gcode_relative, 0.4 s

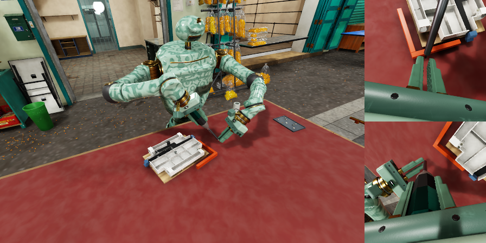R 562 -153 206, 15 55 -82, -45 -70 -55, 33. L 588 -53 83, -16 -62 -77, -97 25 0, 8. Base. Camera 1079 -452 598, -77 32 -55, 41 91 -5

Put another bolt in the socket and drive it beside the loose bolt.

T1 G91 G1 X-3.3 Y-5.7 Z7.9 A-0.8 B0.2 C0.0 S0.0
T2 G91 G1 X-0.3 Y18.8 Z-5.4 A0.2 B-3.9 C-4.3 S9.1
